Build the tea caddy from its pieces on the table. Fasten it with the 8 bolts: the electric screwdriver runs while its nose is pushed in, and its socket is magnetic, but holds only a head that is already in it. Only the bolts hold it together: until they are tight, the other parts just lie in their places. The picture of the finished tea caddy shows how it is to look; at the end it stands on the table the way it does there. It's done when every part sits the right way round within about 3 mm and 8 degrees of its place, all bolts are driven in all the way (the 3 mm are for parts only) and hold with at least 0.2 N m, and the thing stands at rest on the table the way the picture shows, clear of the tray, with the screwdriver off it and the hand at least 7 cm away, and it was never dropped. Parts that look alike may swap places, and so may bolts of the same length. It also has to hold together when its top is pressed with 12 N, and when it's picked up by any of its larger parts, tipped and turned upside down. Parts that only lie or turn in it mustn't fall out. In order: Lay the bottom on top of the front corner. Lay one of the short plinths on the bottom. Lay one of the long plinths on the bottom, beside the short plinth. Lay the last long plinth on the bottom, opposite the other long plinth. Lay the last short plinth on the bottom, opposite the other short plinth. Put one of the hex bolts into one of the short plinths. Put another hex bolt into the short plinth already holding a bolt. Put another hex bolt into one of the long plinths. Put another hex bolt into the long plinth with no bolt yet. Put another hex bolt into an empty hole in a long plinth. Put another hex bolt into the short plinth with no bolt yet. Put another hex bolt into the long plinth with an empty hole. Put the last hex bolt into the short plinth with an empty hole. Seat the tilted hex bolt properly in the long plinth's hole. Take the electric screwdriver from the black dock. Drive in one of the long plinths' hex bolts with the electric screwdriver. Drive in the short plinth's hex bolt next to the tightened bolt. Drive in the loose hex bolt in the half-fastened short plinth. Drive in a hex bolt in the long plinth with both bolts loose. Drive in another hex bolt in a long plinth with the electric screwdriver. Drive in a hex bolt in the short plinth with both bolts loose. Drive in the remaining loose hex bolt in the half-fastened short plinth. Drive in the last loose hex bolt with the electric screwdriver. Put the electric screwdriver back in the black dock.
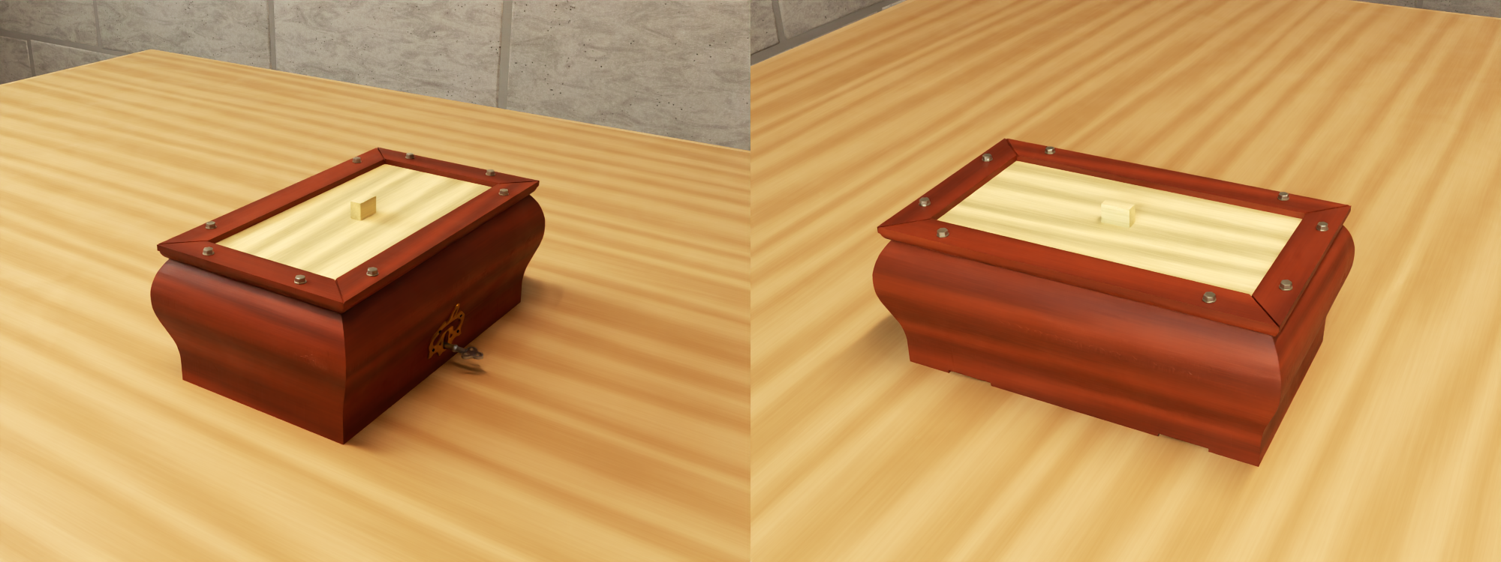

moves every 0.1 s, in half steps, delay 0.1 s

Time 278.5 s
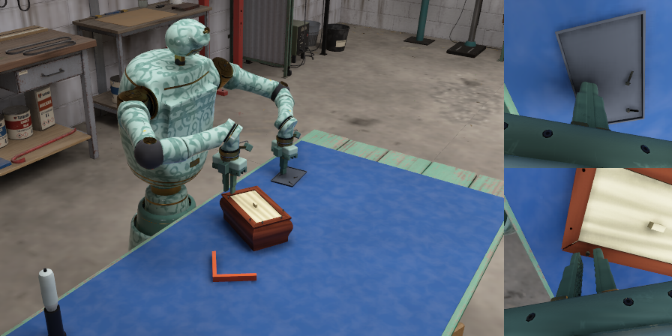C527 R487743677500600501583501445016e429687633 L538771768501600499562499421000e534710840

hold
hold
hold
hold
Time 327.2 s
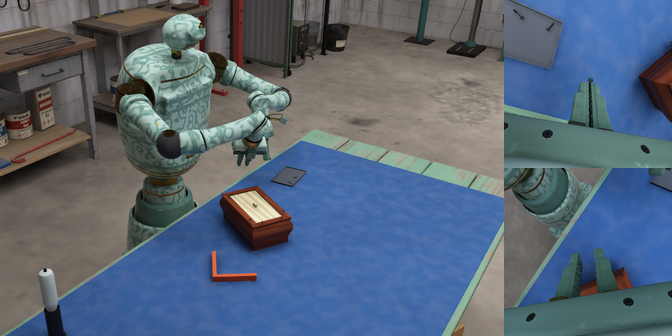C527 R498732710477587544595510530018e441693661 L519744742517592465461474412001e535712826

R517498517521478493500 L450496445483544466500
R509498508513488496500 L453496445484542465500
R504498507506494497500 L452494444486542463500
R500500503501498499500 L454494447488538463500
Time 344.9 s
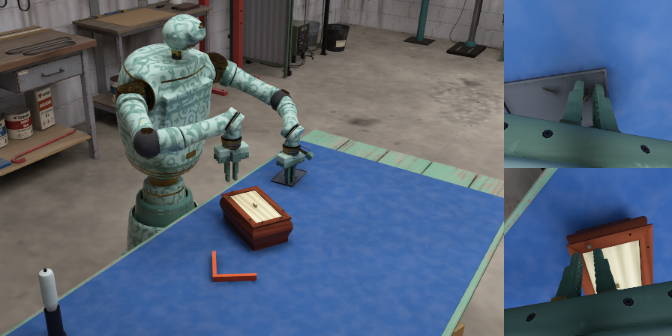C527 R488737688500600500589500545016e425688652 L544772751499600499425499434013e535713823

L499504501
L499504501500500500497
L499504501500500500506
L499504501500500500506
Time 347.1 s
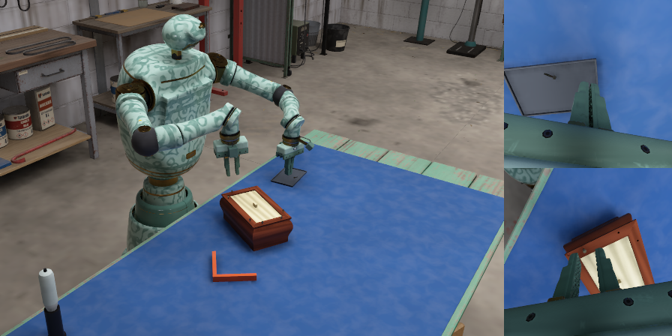C527 R490733692508600504597491522021e424686652 L541760749496600497430495429002e537708823

R507496530517550486500 L456428462495460525500
R507498530520550486500 L449440458495454528500
R507498530521550487500 L443456455496452533500
R507498530523550489500 L443474455497454534500
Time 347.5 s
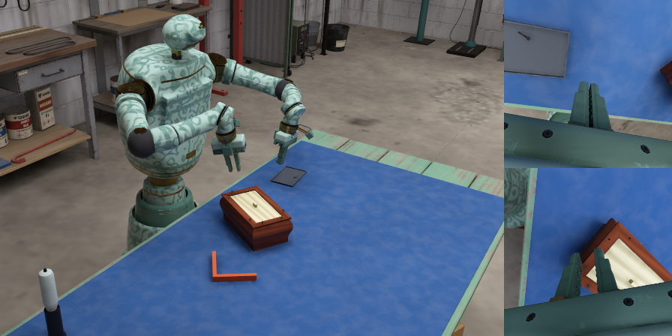C527 R492733698522597512596481482018e420687651 L531746741480597489458481411002e539700819

R507498530525548489500 L447490454500456534500
R509498531525548489500 L447498454503456534500
R509498531527548490500 L446498455504456535500
R509498531531546491500 L446496458506458537500
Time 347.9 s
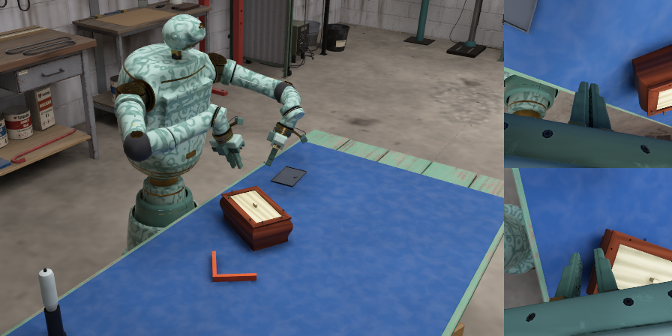C527 R494732704535592518581480444018e417690650 L520744731461590480496477403002e538701814

R507498530531544491500 L445496459507460535500
R509498528530542493500 L447496459510462535500
R509500528528538494500 L450494459510464538500
R510506524523528497500 L459494465510470532500
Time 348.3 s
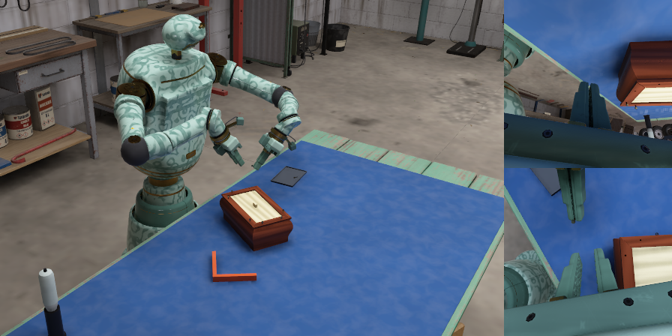C527 R496732711548584525556492418018e415694650 L508743722445578472530487406002e536705809

R513514518516518498500 L467496473509478525500
R513516513510510499500 L477498483506486517500
R509512508504504499500 L487498493503492508500
R506506506 L496498499
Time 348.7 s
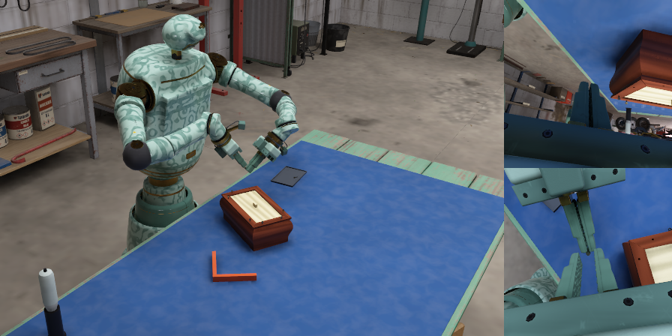C527 R498735714552581527545501411018e416698651 L502743716436570467545499411002e534708806

L500498500499500501500
hold
hold
hold
hold
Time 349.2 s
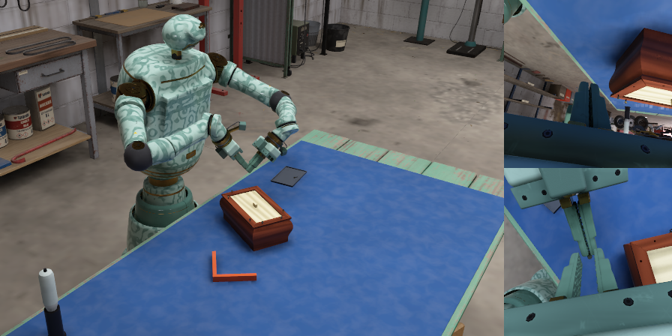C527 R499736714552581527545501411018e417699652 L501743716436569467546500411002e534709806

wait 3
R500502500
R501506501
R503510503
R504512504
R504510504
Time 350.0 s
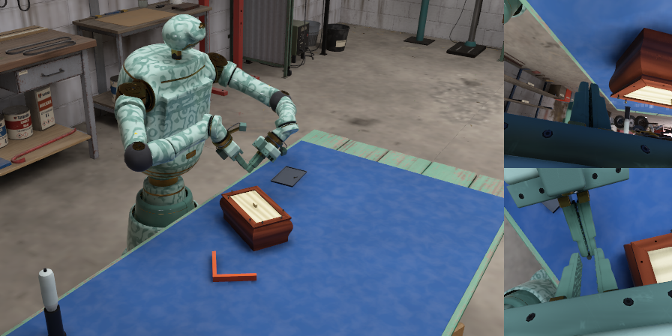C527 R499737715552581527545501411018e417700652 L501743716436569467546500411002e534709806

R503506503
R503502503
R501500501
hold
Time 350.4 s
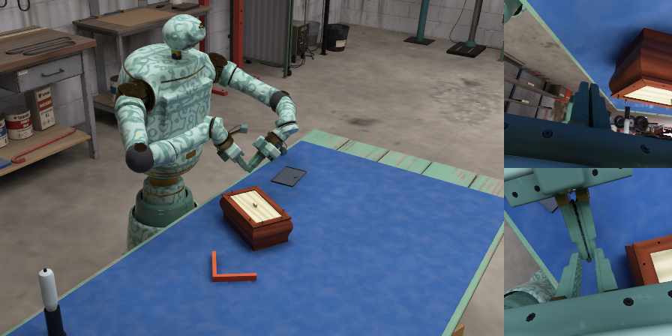C527 R500739715552581527545501411018e418701653 L501743716436569467546500411002e534709806

R500500500500500500482
hold
hold
hold
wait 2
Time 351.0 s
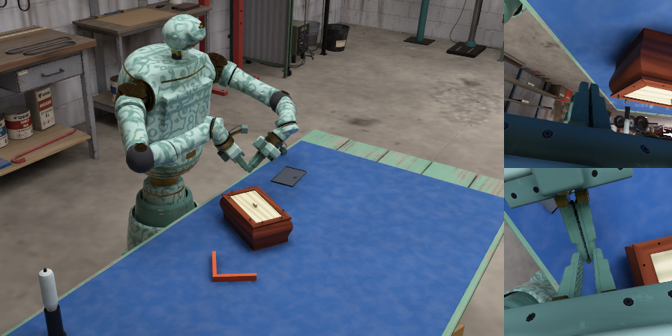C527 R500739715552581527545501411006e418701653 L501743716436569467546500411002e534709806

hold
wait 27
L499500501501500499515
L499500501501500499509
L497500500500500500500
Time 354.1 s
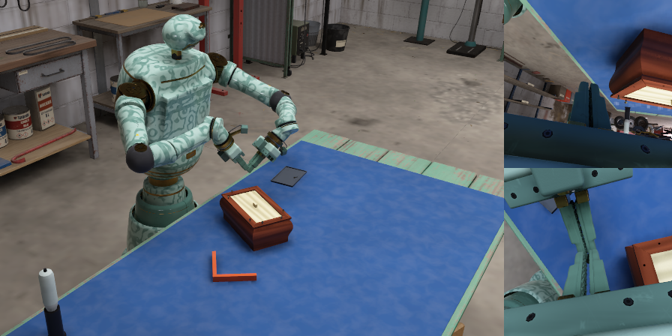C527 R500739715552581527546501411006e418701653 L501743716436570467546500411015e534708806

hold
R497498500 L500498500
R496496499 L506494503
R493496496 L511490508
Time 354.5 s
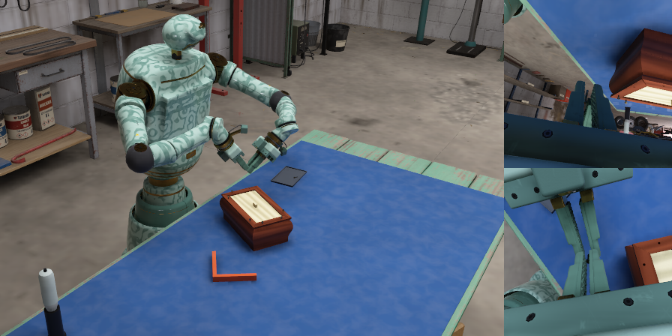C527 R500739715552581527545501411006e418701653 L501743716436569467546500411011e534708806

R496498490497500506500 L518486515501500499500
R504498482494500511500 L526486520504500496500
R520502466489500523500 L537496531508498489500
R532504453482500535500 L544510544513496482503
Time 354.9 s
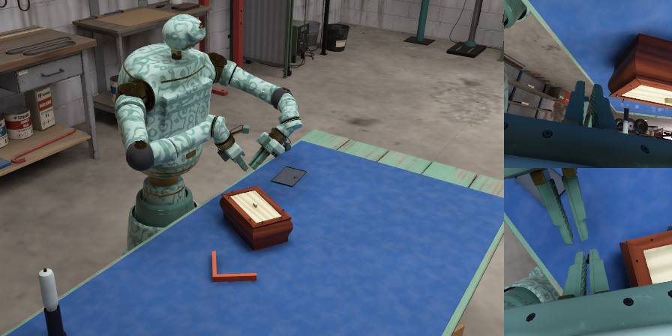C527 R500739712547585525545501411006e418699652 L506740720438572468546501411011e535706808

R542504443476500544500 L557528556517494474500
R548502437473500547500 L568540567521494470500e514470539
R545504440475500545500 L574548573522494466500
R536508452480500537500 L574550573524492464500
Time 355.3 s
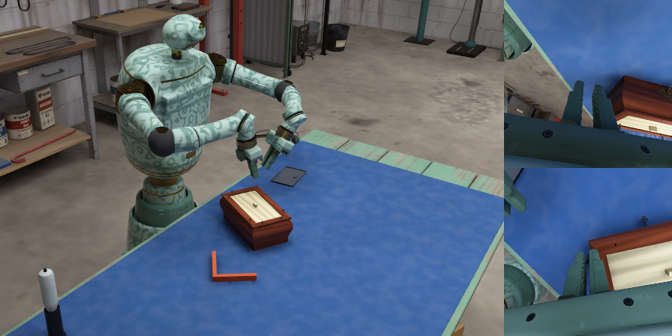C527 R510740699516598510546501411006e435689657 L520747733455586476550502414014e538701816

R525516466485500524500 L573554574524492464500
R514520480490500513500 L573554572522492463500
R504518490494500506500 L573554572521492464500
R500512494 L568552570520492466500
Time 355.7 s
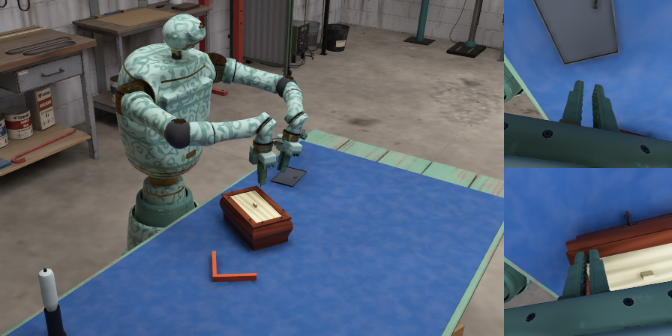C527 R515744692500600501545501411006e447685665 L536759748481598490556502417014e540698824

R500506500 L556544558514494472500
L540534542510496479500
L523522525507498487500
L507514510
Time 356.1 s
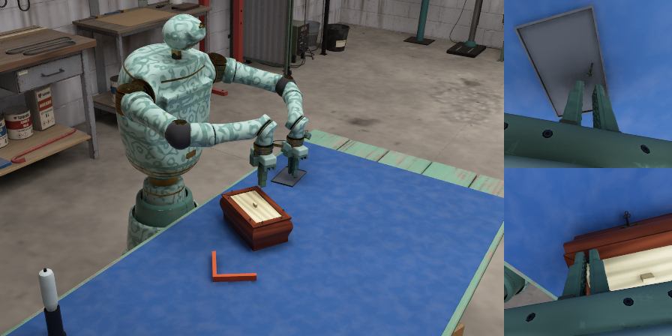C527 R515745692499600500546500411006e448686666 L547768760500600499560499420014e539699830

L500508503
hold
hold
hold
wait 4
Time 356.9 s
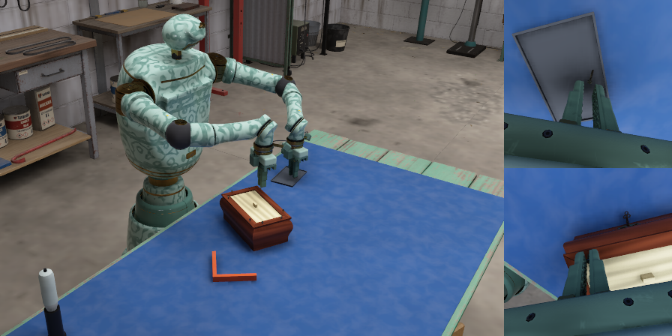C527 R515745692499600500545500411006e448686666 L548769760501600500560499420014e539700831

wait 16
R499500499500500500506 L500500500
R497502497 L500504500
R497504497 L501510499
R497506500 L501514499
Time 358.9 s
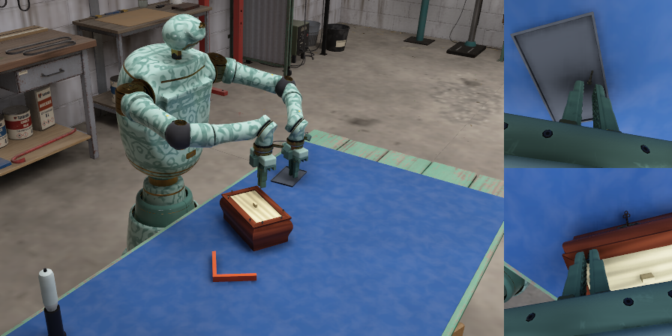C527 R515745692499600500546500411006e448686666 L548770760501600500560499420014e539701831

R497506500 L500512500
R499506499 L499508501
R500504500 L497506500
R499502501 L497504500
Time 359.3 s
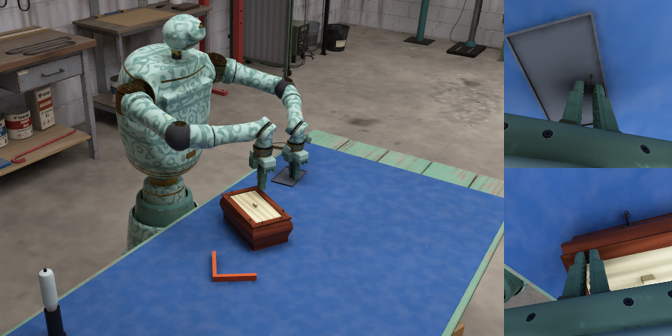C527 R515747691499600500546500411006e447687665 L548773760501600500560499420014e539702830

R499502501 L499504501
R497504500 L499506501
R499504499
R500504500
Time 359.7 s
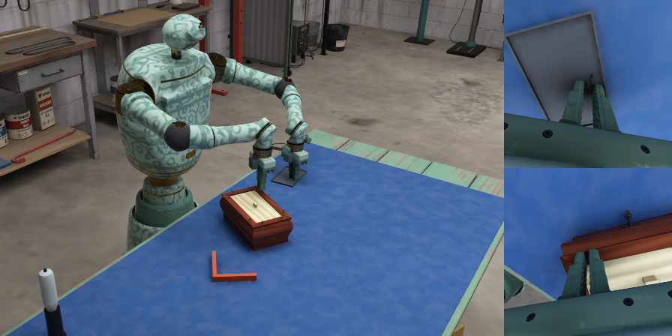C527 R514748692499600500546500411006e447687665 L548773760501600499560499420013e539702830

R500502500 L499504501
R500502500
R500502500
R500502500
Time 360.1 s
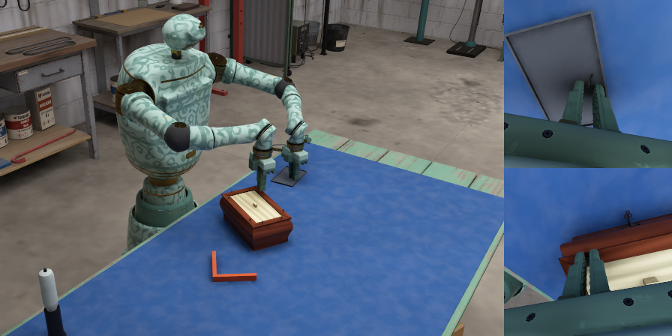C527 R514748691499600500545501411006e447688665 L548773760501600499560499420013e539702830

R500502500
hold
R497502500
hold
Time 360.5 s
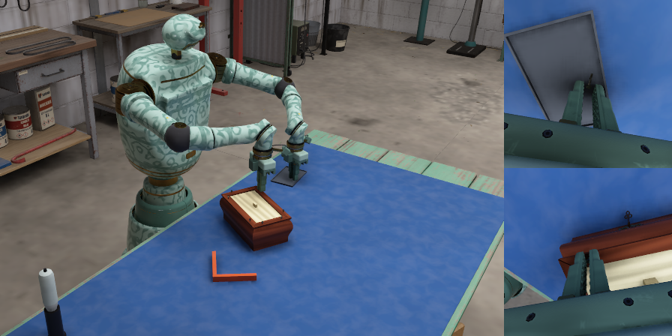C527 R515749691500600500545500411006e447688666 L548773760501600499560499420013e539702830

hold
R497504500
hold
hold
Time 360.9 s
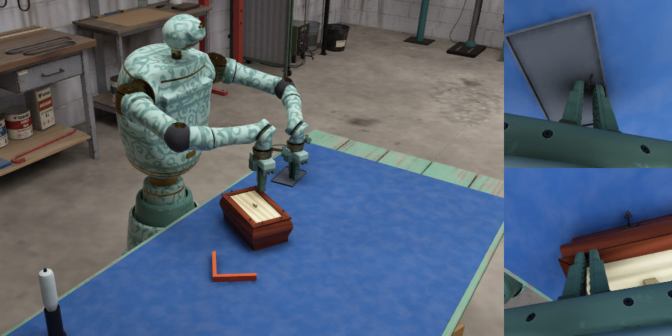C527 R515749691500600500545500411006e447688665 L548773760501600499560499420013e539702830

R499502499 L499502501500500500496
hold
hold
L500502500500500500497
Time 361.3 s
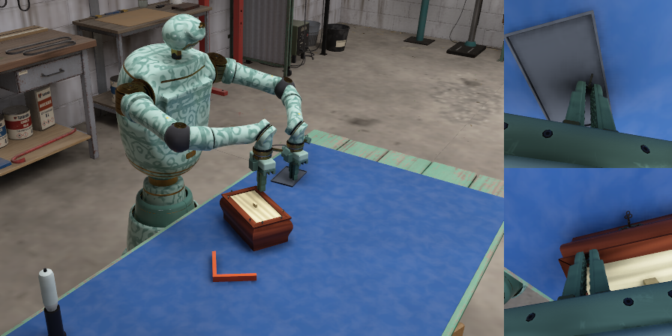C527 R515749691500600500545501411006e447688665 L548773760501600499560499420009e539702830

hold
hold
R499504499 L500504500
hold
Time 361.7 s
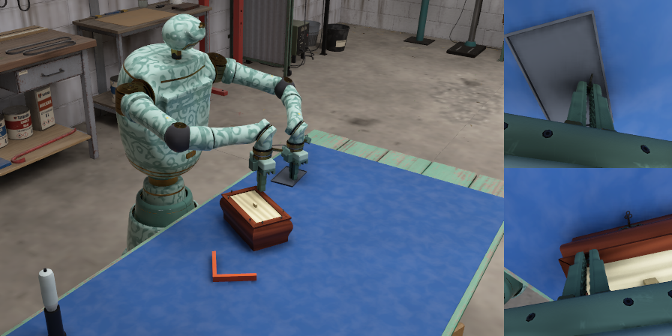C527 R515749692500600500546500411006e447688665 L548773760501600499560499420006e539702830

hold
hold
R499502499
hold
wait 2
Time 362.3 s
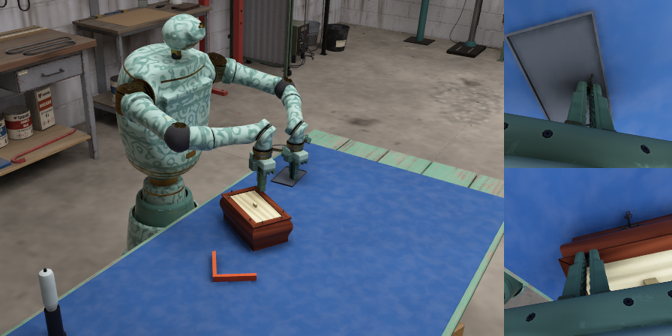C527 R515749692500600500546500411006e447688665 L548773760501600499560499420006e539702830

hold
Le489534503
hold
hold
hold
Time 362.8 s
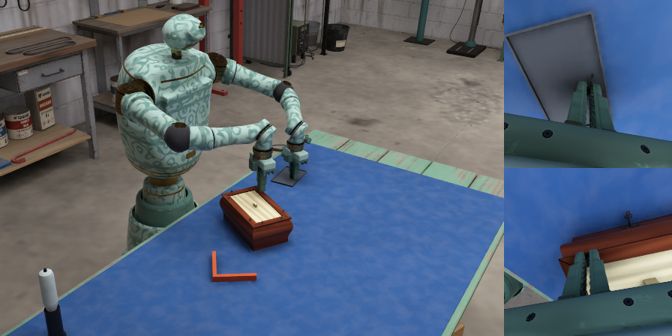C527 R515749692500600500545500411006e447688665 L548773760501600499560499420006e537706831

hold
hold
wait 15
R499502499500500500515
R499502499500500500510
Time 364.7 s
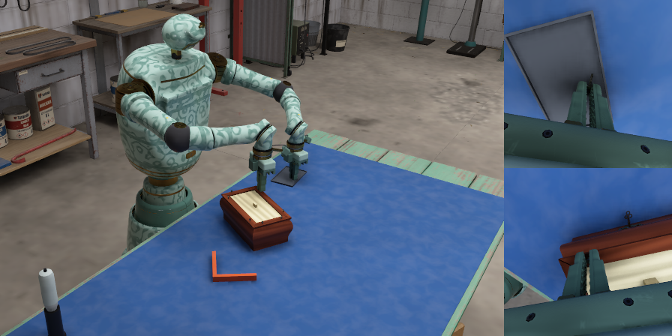C527 R515749691500600500545500411009e447688665 L548773760501600499560499420006e537706831

hold
hold
R499494501 L500500500
R499484501 L500496500
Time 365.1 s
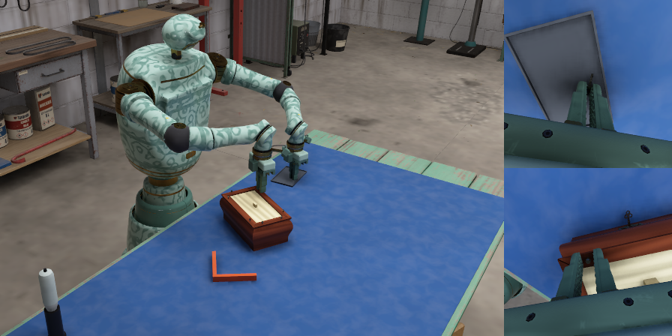C527 R514749691500600500545501411016e447688665 L548773760501600499560499420006e537706831

R499468499 L496494501
R499454499 L490496504
R497454500 L487498504
R499466501 L487498507
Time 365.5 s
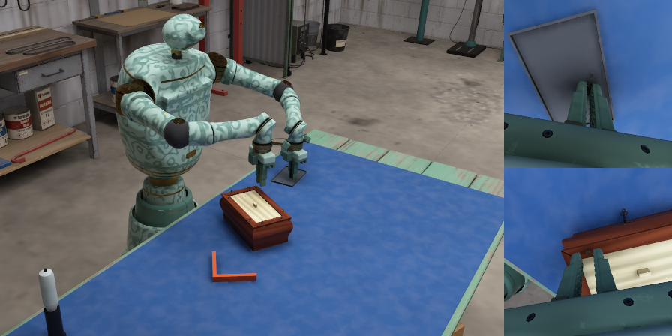C527 R514741691500600500545500411016e447685665 L547772761501600499560499420006e537706831

R500480500 L490500507
L494504503
L497504500500500500507
hold
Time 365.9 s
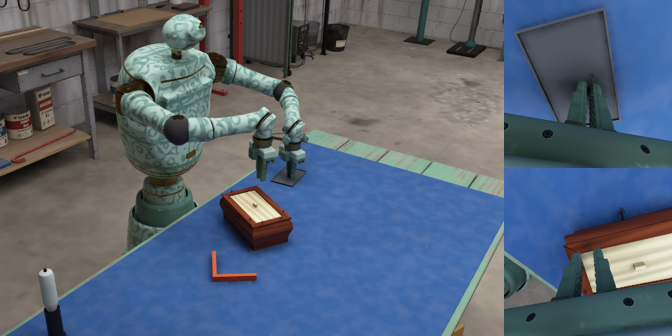C527 R514738691500600500546500411016e447682665 L545773761501600499560499420009e537706832

hold
hold
hold
hold
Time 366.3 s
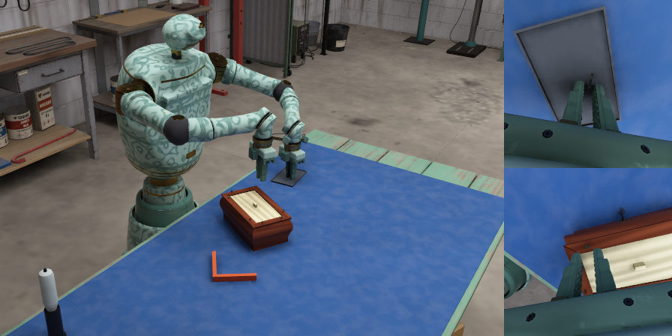C527 R514738691500600500545501411016e447682665 L545773761501600499560499420013e537706832

L501498501
L503496503
L506496506
L509498508
L510498510
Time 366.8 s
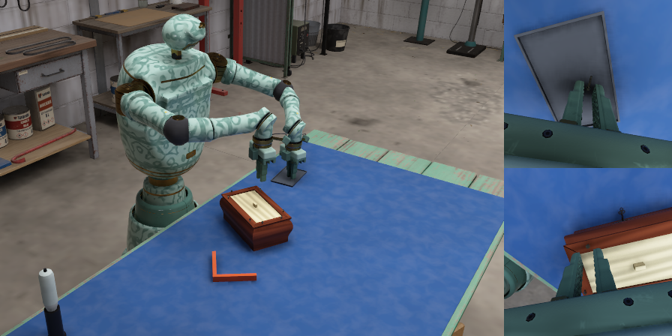C527 R514738691500600500546501411016e447682665 L546772762501600499560499420013e537706833

L513500510500502500500
L513500510
L511500508
L509500506
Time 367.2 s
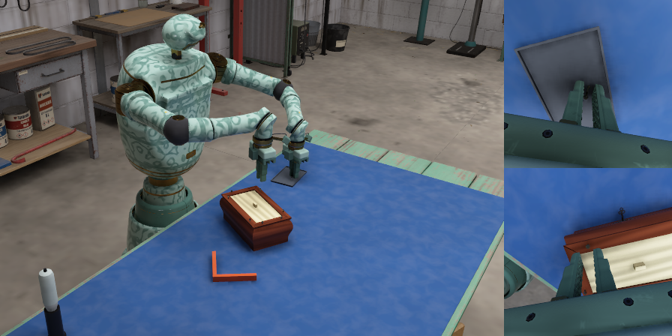C527 R514738691500600500546501411016e447682665 L549772764501600499559499419013e537706834

L504500504
L500502503
L499504501
hold
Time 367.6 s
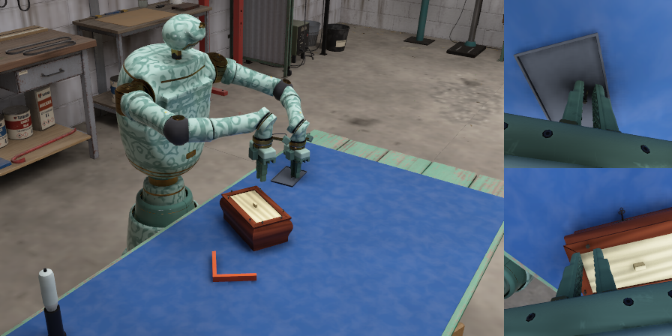C527 R514738691500600500545501411016e447682665 L550773765501600499559499419013e537706835

L500502500500500500496
R501500501
L500502500500500500497
hold
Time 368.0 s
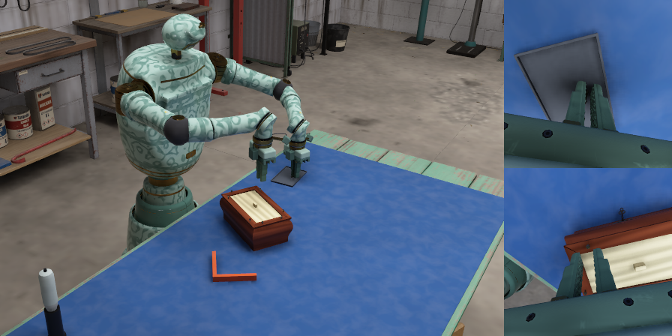C527 R514738691500600500546501411016e447682665 L550773765501600499559499419002e537706835

L500502500500500500497
hold
hold
L499502499500500500506
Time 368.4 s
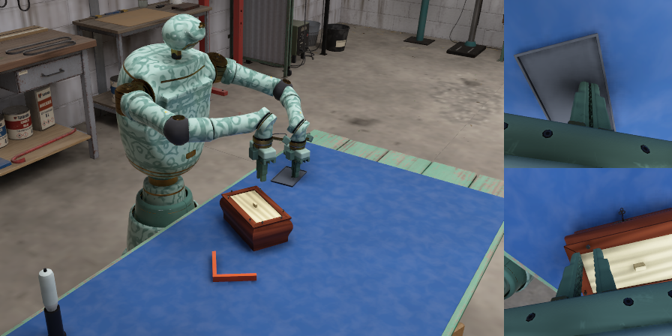C527 R514738691500600500546501411016e447682665 L550773765501600499559499420002e537706835

hold
hold
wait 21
R499498501501500499505 L499502501500500500490
R496494504503498497500 L499494501
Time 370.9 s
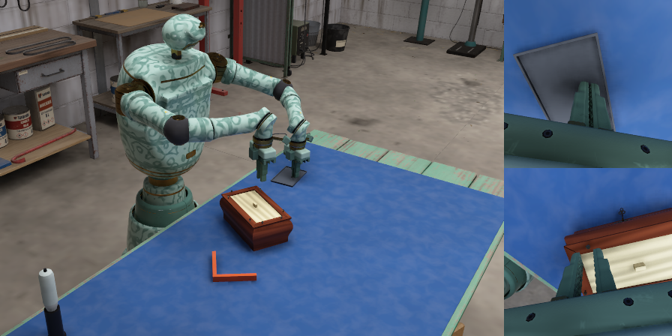C527 R514738691500600500545501411016e447682665 L550773765501600499559499420002e537706835

R492488509506494494500 L497484500
R483480520513486490497 L493460496499500501500
R475476531521478484500 L486436489494498503500
R466480540527472479500 L473422473490494507500
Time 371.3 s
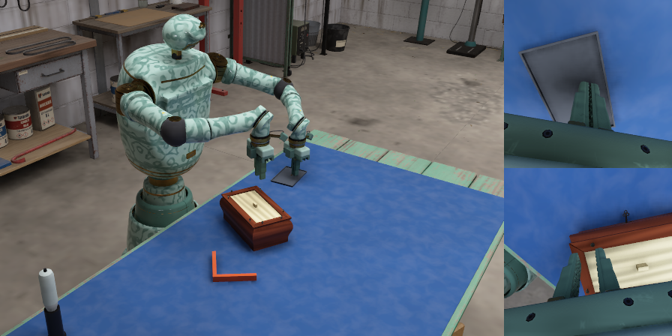C527 R513736694504600506550503414020e444682662 L550769765501600499559499420001e538704835

R462486544530470476500 L462422459486492511500
R459490547528468472500 L449428449482490516500
R459494547528468469500 L437436441476488519500
R462496544527472470500 L430450434473486521500
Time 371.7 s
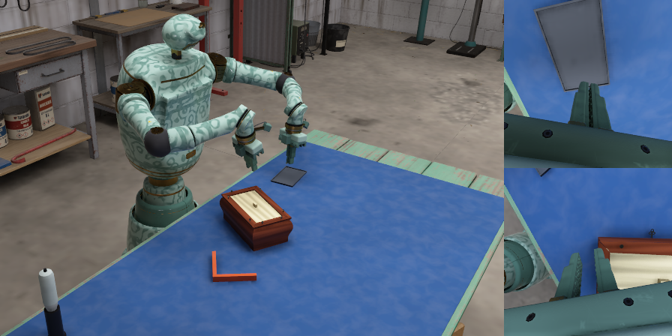C527 R505732703519594528569507428018e431690655 L542752756494599488564495424001e539698835

R466498540522476472500 L427464428473486524500
R475498528517482477500 L426480430473486524500
R483496520513488484500 L425490431473486524500
R492498511506494491500 L425494431473486524500
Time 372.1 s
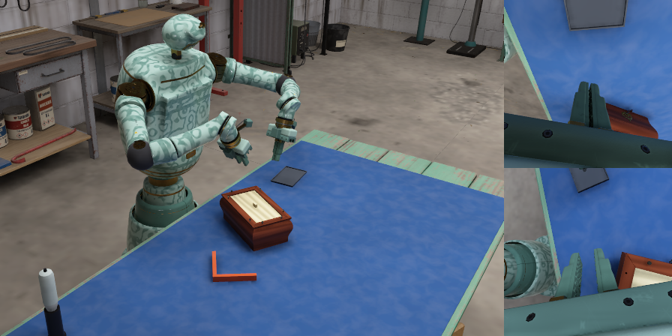C527 R498732711531583547582502443018e418699652 L526744742480593468573493432001e539700831

L422496428473486527500
R499502504 L425496431475488526500
R500504506 L430496437476488524500
R503510508 L444496451480490520500
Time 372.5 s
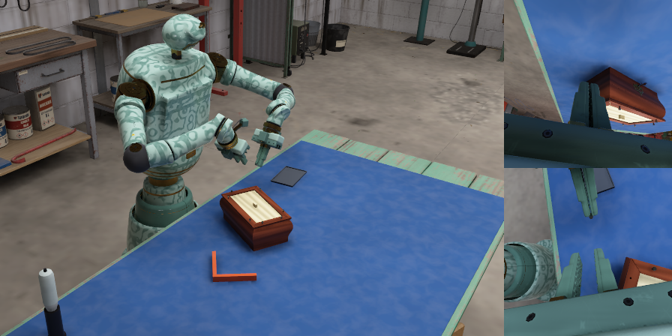C527 R497732713532581549584500445018e416701652 L510743727468580450581496441001e536709825

R506516511 L459498465485494516500
R506516511 L476498479490496510500
R504512507 L490498490
L494500497
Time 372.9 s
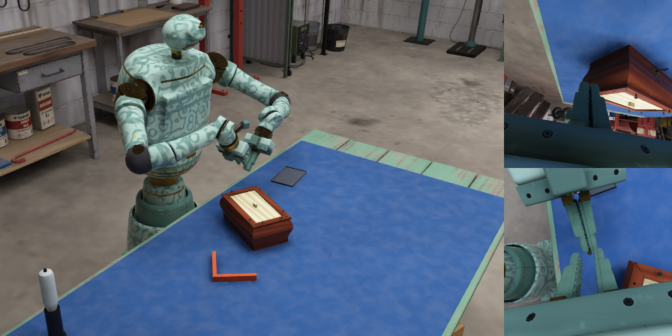C527 R498735715532581550584500445018e418703653 L501743718462570440584499446001e533715822

hold
R499500501
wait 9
R499500499
R497502497
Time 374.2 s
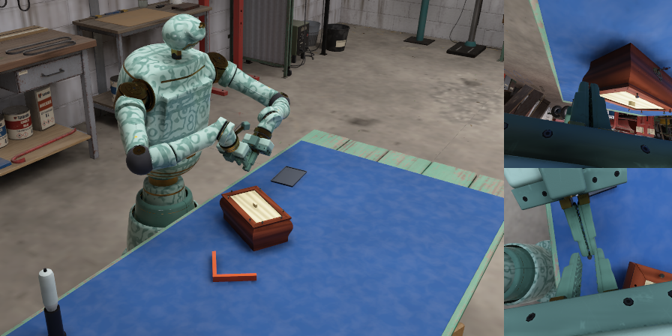C527 R498736715532581549584500445018e418703653 L500743718461569439584499446001e533716821

R500506500
R501508504
R501510507
R503510508
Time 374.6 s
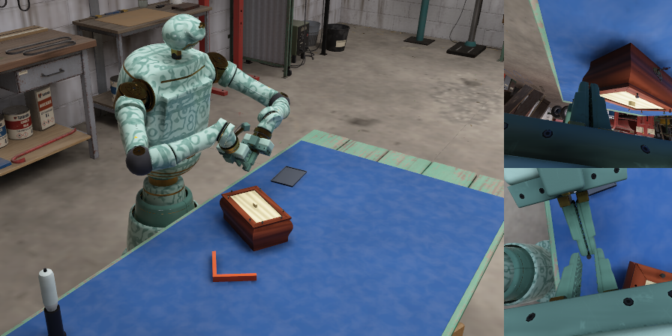C527 R499737715532581549584500445018e418704653 L500743718462569439584499446001e533716821

R503508506
R501504504
hold
R500500500
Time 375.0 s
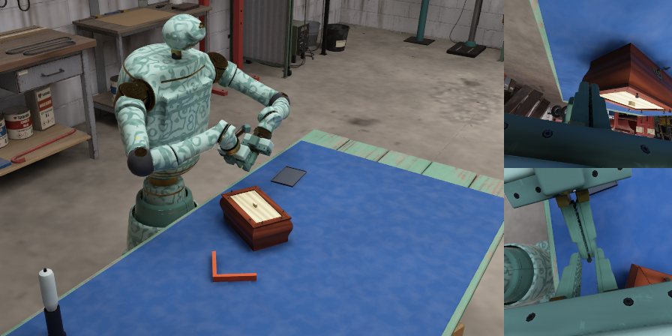C527 R499739716532581549584500445018e418705654 L500743718462569439584499446001e533716821

R500500500500500500482
hold
hold
hold
